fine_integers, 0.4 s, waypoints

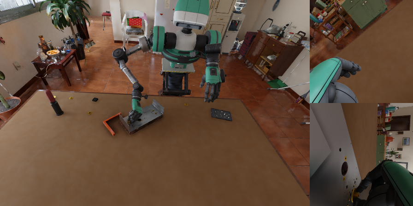R 564 -366 812, 44 -56 -70, 81 59 5, 2, tips 14 34 125, 16 59 126, 7 44 68, -10 42 61, -22 41 55. L 566 35 1066, 0 0 -100, -100 0 0, 96, tips 15 12 123, 21 -106 124, 4 -106 125, -13 -107 122, -28 -104 102. Base. Camera 1153 -268 1515, -74 6 -68, 1 100 7
56354,-36628,81160,11075,21148,-4019,222,1362,3414,12452,1637,5867,12587,658,4405,6777,-977,4168,6056,-2174,4071,5481,56611,3521,106553,22158,-22228,-16,9600,1505,1198,12309,2111,-10566,12424,395,-10619,12530,-1256,-10691,12154,-2815,-10438,10222,0,0,0

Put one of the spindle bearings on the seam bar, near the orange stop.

56373,-36647,80694,11131,21136,-4033,0,1407,3969,12358,1677,5281,12413,656,4402,6783,-978,4167,6063,-2155,4072,5488,56610,3519,106557,22158,-22228,-12,9600,1505,1198,12309,2111,-10566,12424,395,-10619,12530,-1256,-10691,12154,-2815,-10438,10222,1,0,0
